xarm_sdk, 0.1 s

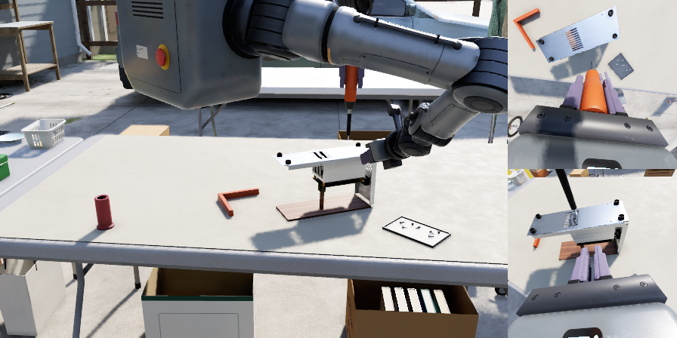R 440 -113 201, 23 83 -51, 96 -27 0, 12. L 442 -39 385, 0 1 -100, 68 -74 0, 35. Base. Camera -522 -924 642, 55 75 -36, 80 -60 -2
right.set_servo_cartesian([439.7, -113.3, 200.7, 179.8, -59.4, 74.8])
right.set_gripper_position(106)
left.set_servo_cartesian([442.1, -38.6, 385.5, -179.7, -0.4, 42.5])
left.set_gripper_position(313)
base.move(0.0, 0.0, 0.0)

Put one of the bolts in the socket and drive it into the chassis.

right.set_servo_cartesian([452.8, -129.5, 173.9, 179.8, -46.7, 84.3])
left.set_servo_cartesian([429.4, -14.1, 366.5, -179.6, -0.3, 42.5])
left.set_gripper_position(223)
base.move(-0.3, 0.0, 0.0)
